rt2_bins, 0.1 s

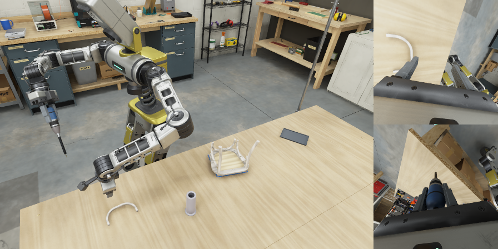R 457 11 296, 10 57 -81, -74 -51 -45, 35. L 410 329 123, -8 -43 -90, -25 -86 44, 84. Base. Camera 614 1008 907, -55 -58 -60, -73 68 2

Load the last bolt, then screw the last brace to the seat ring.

0 128 128 128 128 128 128 197 129 134 127 127 118 107 61 128 128 128
